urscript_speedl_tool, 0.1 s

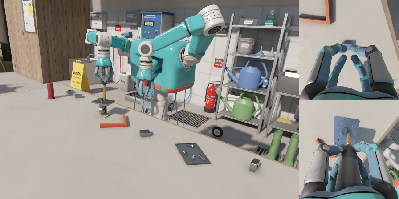R -231 267 1120, 0 100 0, 86 0 51, 24, tips 0 -18 122, 17 0 122, 0 20 122, -20 0 122. L -7 291 967, -1 100 0, 46 0 89, 16, tips 0 15 123, 15 0 123, 0 -15 123, -15 0 123. Base. Camera 470, 2 31 95, 100 -6 0

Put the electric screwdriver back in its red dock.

speedl(in_tool([-0.003, -0.001, -0.096, 0.00, 0.00, 0.00]), a=5) # right
rq_move(236) # right
set_thumb([0.000, 0.000, 0.000]) # right
set_index([0.000, 0.000, 0.000]) # right
set_middle([0.000, 0.000, 0.000]) # right
set_ring([0.000, 0.000, 0.000]) # right
speedl(in_tool([0.001, -0.004, 0.002, 0.00, 0.00, 0.00]), a=5) # left
rq_move(222) # left
set_thumb([0.000, 0.000, 0.000]) # left
set_index([0.000, 0.000, 0.000]) # left
set_middle([0.000, 0.000, 0.000]) # left
set_ring([0.000, 0.000, 0.000]) # left
set_base([0.000, 0.000, 0.00])
